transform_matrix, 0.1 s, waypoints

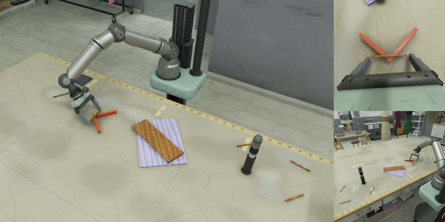R 605 -159 26, -8 58 -81, 99 13 -1, 110. Base. Camera 1446 676 1030, -69 -33 -65, -47 88 5
matrix: -0.101 0.992 -0.079 0.605 0.805 0.128 0.579 -0.159 0.585 -0.005 -0.811 0.026; gripper: 0.110
base: 0.000 0.000 0.000

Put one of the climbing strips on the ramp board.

matrix: -0.092 0.992 -0.091 0.604 0.702 0.130 0.700 -0.162 0.706 0.000 -0.708 0.024
